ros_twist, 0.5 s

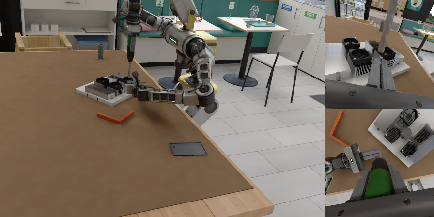R 386 91 299, 1 0 -100, 0 -100 0, 37. L 381 101 110, 0 -99 -14, -100 0 0, 2. Base. Camera 946 1704 818, -39 -81 -44, -92 38 11

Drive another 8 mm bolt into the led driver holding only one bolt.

right_twist: {linear: {x: -0.010, y: 0.000, z: -0.032}, angular: {x: 0.00, y: 0.00, z: 0.00}}
right_gripper: {position: 0.000}
left_twist: {linear: {x: 0.000, y: 0.000, z: 0.002}, angular: {x: 0.00, y: 0.00, z: 0.00}}
left_gripper: {position: 0.005}
cmd_vel: {linear: {x: 0.000, y: 0.000}, angular: {z: 0.000}}
